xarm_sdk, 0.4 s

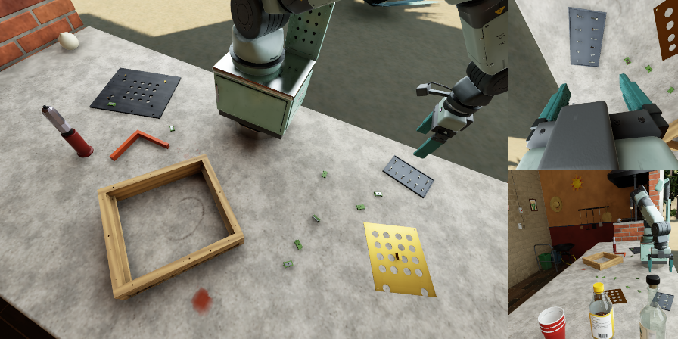R -11 505 165, 0 0 -100, 100 -1 0, 94. Camera 604 231 644, -51 -19 -84, -44 89 6
arm.set_servo_cartesian([-11.4, 504.8, 165.4, 180.0, 0.1, 89.7])
arm.set_gripper_position(850)

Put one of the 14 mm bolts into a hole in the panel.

arm.set_servo_cartesian([-31.3, 524.5, 111.6, 179.8, -0.3, 91.7])
